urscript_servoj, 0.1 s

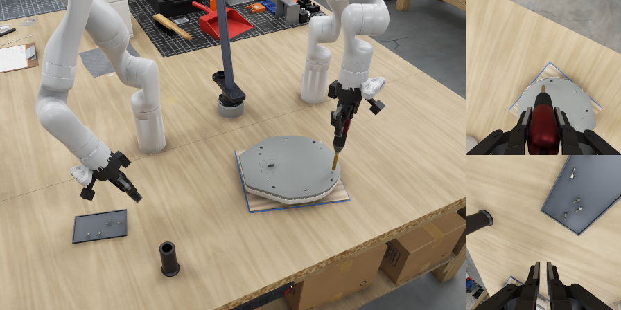R joints -44 29 6 122 -37 48 6, 355 -468 864, 18 41 -89, -93 -22 -29, 10. L joints 23 26 -5 88 3 66 -53, 481 117 991, 1 0 -100, 40 -92 0, 34. Camera 1199 -571 1741, -67 32 -67, 44 90 0
servoj([-0.7675, 0.5028, 0.0999, 2.1330, -0.6500, 0.8344, 0.1037]) # right
rq_move(225) # right
servoj([0.4092, 0.4496, -0.0900, 1.5349, 0.0489, 1.1507, -0.9213]) # left
rq_move(155) # left

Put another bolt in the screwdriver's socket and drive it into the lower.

servoj([-0.7637, 0.5141, 0.1462, 2.1289, -0.6723, 0.8376, -0.0103]) # right
servoj([0.4092, 0.4487, -0.0901, 1.5329, 0.0487, 1.1537, -0.9211]) # left
rq_move(196) # left
